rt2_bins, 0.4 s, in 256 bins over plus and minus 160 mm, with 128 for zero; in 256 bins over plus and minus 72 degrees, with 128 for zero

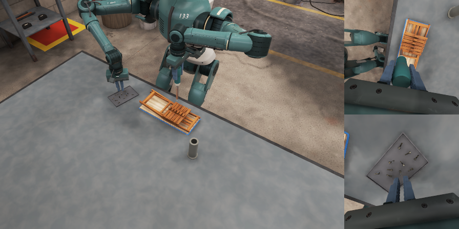R 409 -155 800, 0 0 -100, 67 -74 0, 10. L 327 165 995, -1 1 -100, 100 1 -1, 34. Base. Camera 1038 621 1704, -53 -37 -76, -57 82 0

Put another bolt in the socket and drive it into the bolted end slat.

0 128 128 126 128 128 128 232 128 128 128 128 128 128 255 128 128 128
